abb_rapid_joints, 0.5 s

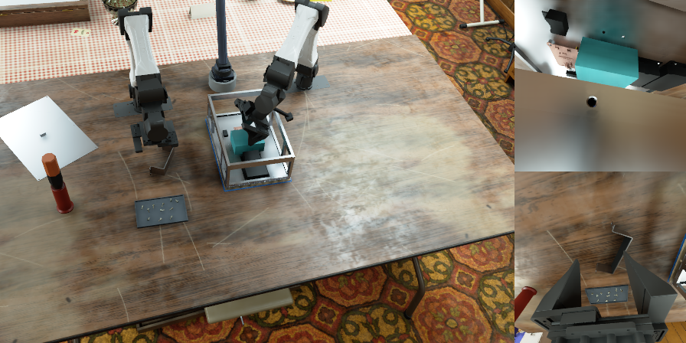R joints 0 2 111 67 90 0, 294 -300 844, -1 0 -100, 0 100 0, 75. L joints 41 13 105 38 63 -45, 324 4 827, -3 -58 -81, 100 -4 -1, 70. Camera 1401 -410 2071, -58 25 -78, 29 95 9
T_ROB_R: MoveAbsJ [0.1,2.3,110.7,67.2,90.0,0.3], vmax, fine, tool0;
T_ROB_R: g_MoveTo 75.0;
T_ROB_L: MoveAbsJ [40.9,13.3,105.1,37.8,62.5,-45.3], vmax, fine, tool0;
T_ROB_L: g_MoveTo 69.8;

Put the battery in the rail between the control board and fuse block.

T_ROB_L: MoveAbsJ [40.9,13.5,105.5,37.4,62.7,-45.5], vmax, fine, tool0;
T_ROB_L: g_MoveTo 63.4;
